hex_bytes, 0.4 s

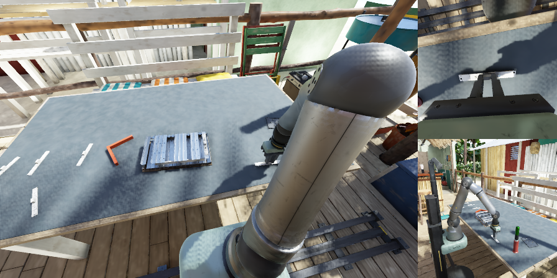R 282 599 407, 0 100 0, -99 0 -13, 17. Base. Camera 630, 0 74 67, 100 0 0

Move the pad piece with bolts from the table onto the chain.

7A09066048007FC6C5E4D800800800
